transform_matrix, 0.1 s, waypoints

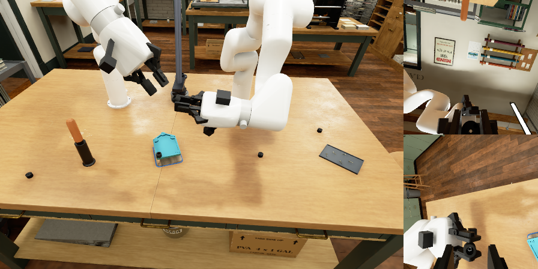R 587 38 1167, 23 60 -77, -13 -76 -63, 38. L 572 111 1095, 0 -99 13, 99 -2 -17, 20. Camera 1093 190 1427, -76 -4 -64, -7 100 1
right matrix: 0.963 -0.134 0.233 0.587 -0.251 -0.761 0.598 0.038 0.097 -0.635 -0.767 1.167; gripper: 0.038
left matrix: -0.170 0.985 -0.003 0.572 -0.126 -0.025 -0.992 0.111 -0.977 -0.168 0.128 1.095; gripper: 0.020

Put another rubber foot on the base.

right matrix: 0.960 -0.137 0.243 0.586 -0.259 -0.763 0.592 0.038 0.105 -0.631 -0.768 1.168
left matrix: -0.173 0.985 -0.002 0.572 -0.160 -0.030 -0.987 0.101 -0.972 -0.170 0.163 1.102; gripper: 0.000
